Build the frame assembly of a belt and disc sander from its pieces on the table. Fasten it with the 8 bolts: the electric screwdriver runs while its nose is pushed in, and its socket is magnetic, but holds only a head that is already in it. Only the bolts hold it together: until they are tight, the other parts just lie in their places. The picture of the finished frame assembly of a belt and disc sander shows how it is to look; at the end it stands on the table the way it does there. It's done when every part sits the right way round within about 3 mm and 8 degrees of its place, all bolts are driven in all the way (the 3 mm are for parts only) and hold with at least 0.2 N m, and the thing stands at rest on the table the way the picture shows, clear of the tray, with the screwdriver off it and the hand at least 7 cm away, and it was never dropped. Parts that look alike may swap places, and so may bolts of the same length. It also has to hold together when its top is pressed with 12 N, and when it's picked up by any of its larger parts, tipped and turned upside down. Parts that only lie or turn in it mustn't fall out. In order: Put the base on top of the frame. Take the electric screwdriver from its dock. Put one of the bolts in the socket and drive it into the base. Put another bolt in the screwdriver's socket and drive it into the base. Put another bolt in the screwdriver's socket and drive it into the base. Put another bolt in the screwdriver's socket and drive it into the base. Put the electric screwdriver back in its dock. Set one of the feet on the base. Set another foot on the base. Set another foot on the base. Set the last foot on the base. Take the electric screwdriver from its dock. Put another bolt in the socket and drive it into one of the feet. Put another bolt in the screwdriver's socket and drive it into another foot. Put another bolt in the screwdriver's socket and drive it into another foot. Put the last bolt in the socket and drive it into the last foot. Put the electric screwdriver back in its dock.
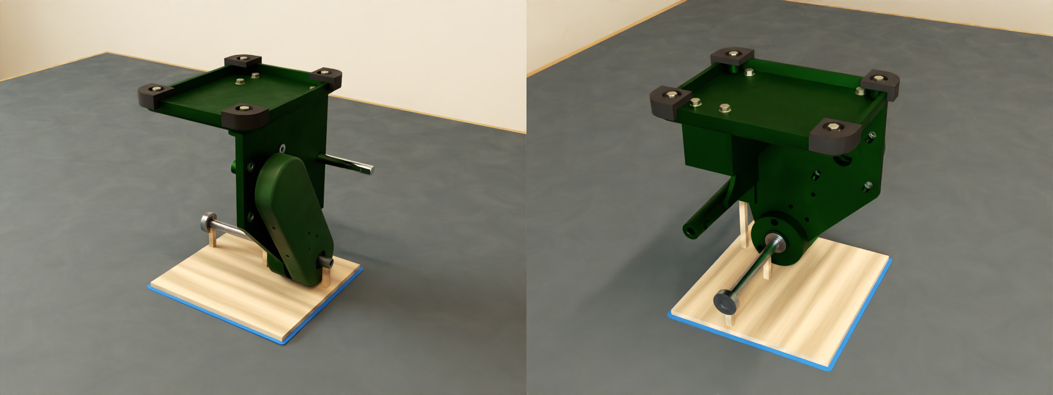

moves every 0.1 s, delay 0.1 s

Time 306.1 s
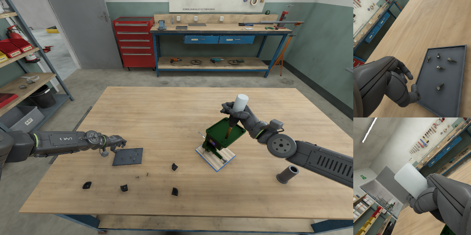C543 R542580345406499534534492594000t515544598i517547605m504536600r490542603l476556592e624571255 L423661356501600500444500417005t515473591i515448591m505464562r492466555l482467550e393565288

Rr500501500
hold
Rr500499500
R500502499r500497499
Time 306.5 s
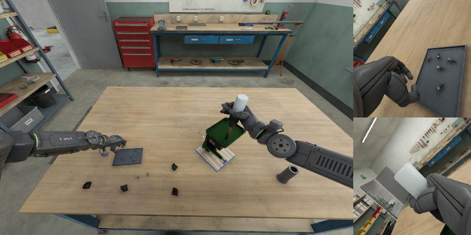C543 R542581345406499534534492594000t515544598i517547605m504536600r489543604l476556592e624571255 L423661356501600500444500417005t515473591i515448591m505464562r492466555l482467550e393565288

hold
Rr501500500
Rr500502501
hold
